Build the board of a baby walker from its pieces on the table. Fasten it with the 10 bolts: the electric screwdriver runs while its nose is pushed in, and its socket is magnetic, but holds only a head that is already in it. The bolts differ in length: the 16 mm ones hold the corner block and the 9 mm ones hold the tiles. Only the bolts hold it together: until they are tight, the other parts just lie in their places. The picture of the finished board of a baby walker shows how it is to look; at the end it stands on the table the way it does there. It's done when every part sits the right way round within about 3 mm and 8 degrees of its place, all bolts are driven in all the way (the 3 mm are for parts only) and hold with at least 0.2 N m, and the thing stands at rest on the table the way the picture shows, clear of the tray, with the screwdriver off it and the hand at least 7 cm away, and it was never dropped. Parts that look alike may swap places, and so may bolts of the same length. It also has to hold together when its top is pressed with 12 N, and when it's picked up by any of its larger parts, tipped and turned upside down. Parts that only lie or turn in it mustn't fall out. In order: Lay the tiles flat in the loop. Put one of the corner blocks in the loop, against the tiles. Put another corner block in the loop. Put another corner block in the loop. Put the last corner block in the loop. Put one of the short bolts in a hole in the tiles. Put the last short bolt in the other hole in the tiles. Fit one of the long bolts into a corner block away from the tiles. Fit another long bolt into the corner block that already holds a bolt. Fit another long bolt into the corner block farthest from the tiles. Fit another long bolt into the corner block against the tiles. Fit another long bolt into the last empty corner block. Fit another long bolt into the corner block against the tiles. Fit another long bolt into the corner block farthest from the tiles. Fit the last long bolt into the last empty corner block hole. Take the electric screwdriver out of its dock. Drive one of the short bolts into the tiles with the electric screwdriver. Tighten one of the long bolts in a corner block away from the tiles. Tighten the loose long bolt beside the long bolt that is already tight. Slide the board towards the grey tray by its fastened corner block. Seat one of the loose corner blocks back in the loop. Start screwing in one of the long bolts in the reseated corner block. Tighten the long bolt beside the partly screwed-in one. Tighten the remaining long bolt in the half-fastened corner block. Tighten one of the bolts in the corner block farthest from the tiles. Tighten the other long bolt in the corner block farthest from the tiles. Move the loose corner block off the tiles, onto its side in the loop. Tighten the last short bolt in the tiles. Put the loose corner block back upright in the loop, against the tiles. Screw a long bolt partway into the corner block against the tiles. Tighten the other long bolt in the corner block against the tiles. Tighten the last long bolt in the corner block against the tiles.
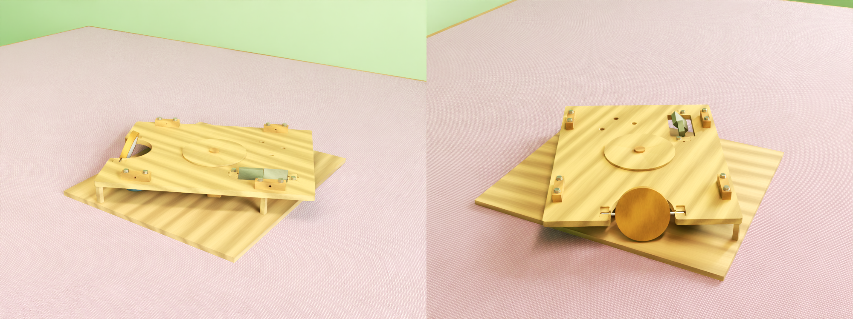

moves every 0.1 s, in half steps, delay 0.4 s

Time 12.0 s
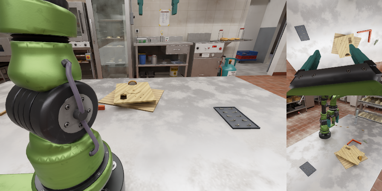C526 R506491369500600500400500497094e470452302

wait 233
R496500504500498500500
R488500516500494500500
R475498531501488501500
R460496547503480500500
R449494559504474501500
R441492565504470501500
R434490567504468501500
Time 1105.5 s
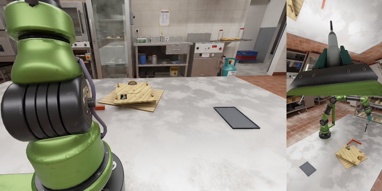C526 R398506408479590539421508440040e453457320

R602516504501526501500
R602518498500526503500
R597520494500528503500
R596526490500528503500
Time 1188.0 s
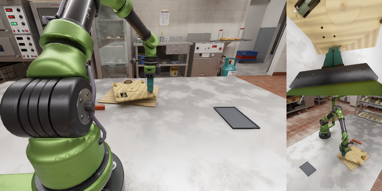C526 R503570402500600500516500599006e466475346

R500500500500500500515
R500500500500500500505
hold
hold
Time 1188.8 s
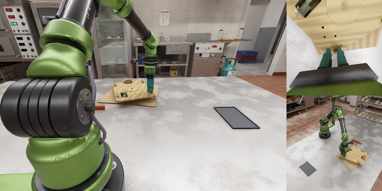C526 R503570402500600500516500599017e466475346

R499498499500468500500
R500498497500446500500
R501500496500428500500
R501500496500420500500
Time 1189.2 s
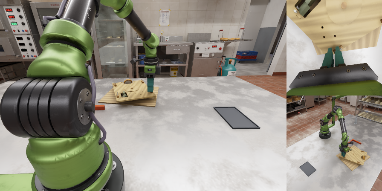C526 R503570402500600500515500599011e466475346

R501500496500418500500
R503500497500416500500
R503500497500416500500
R503498497500416500500
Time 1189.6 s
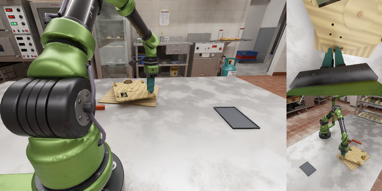C526 R503570402500600500472500596011e469473344

R503498497500416500500
R504500498499416499500
R506500500499418499500
R504500501500418500500
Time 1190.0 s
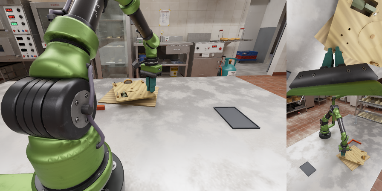C526 R504570401500600500421500562011e474472342

R503500500500416500500
R503500500500416500500
R504500501500416500500
R504502504500416500500
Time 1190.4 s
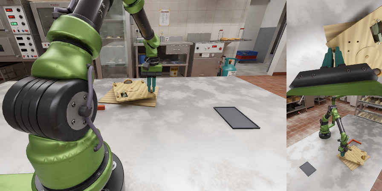C526 R505570401501600499400501505011e478471340

R503502503500416500500
R503500503500418500500
R502500504500418500500
R502500504500416500500
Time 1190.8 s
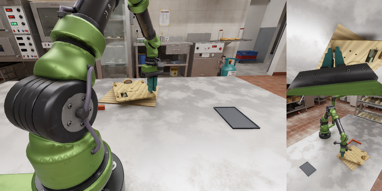C526 R505570401501600500416500446011e482471339

R502500504500416500500
R502500504500416500500
R500500506500416500500
R499500504500416500500
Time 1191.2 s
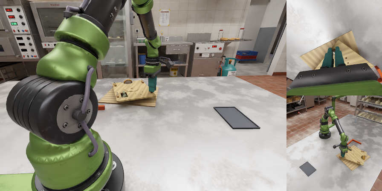C526 R506570402500600500462500407011e487472338

R500500503500418500500
R499500501500432500500
R497500500500448500500
R499500501500470500500
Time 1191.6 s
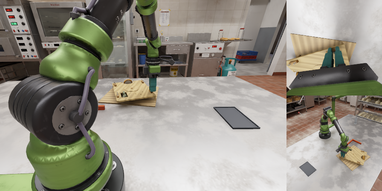C526 R506570403500600500523500403011e491473337

R499500501500488500500
hold
R500500500500500500496
hold
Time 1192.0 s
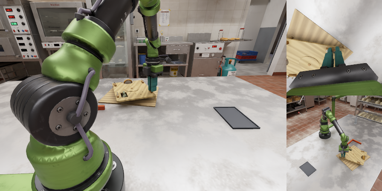C526 R506570403500600500564500423011e494474336

hold
hold
R500500500500502500500
R501500499500514500497
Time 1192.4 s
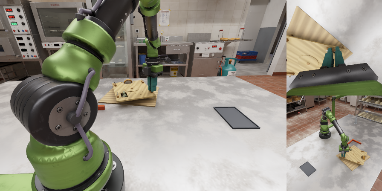C526 R506570403500600500566500425009e494474336

R501500499500532500500
R501500496500554500500
R501500496500572500500
R503500494499582499500
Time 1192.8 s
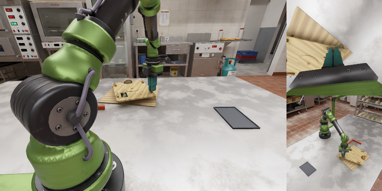C526 R506570403500600500565500424006e494474336

R503500494499584499500
R501500493500584500500
R501500493500584500500
R500500494500584500500
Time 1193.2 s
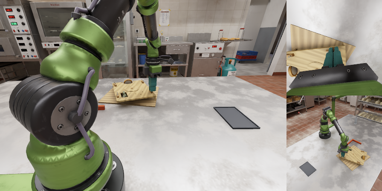C526 R506570403500600501527501404006e492474337

R500500494499584499500
R500502494499584499500
R500502497500584500500
R500502497500582500500
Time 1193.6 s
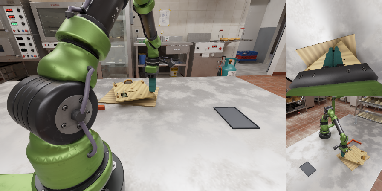C526 R506570402500600501466501406006e488472337

R500502497500582500500
R500502497500584500500
R497502497499584499500
R497502497499584499500
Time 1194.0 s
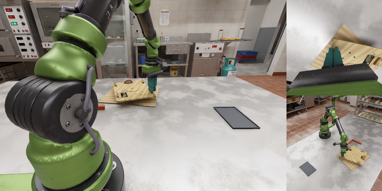C526 R505570401500600500418500443006e484471338

R496500499500584500500
R497502500499584501500
R496502502499584501500
R496500502500584500500
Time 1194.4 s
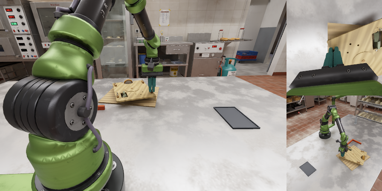C526 R505570401501600500400501501006e480471340

R496500502500584500500
R494500503500582500500
R496502504499582501500
R496502504499584501500
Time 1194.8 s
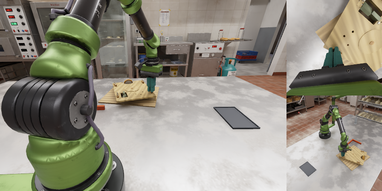C526 R504570401500600500419500559006e475472342

R496502504500582500500
R496500504500570500500
R496500504501552501500
R496500504501530501500
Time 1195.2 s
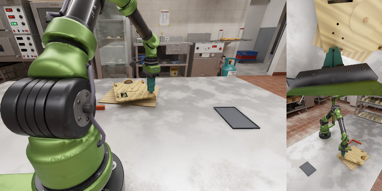C526 R504570402500600500468500595006e471473344

hold
hold
hold
hold
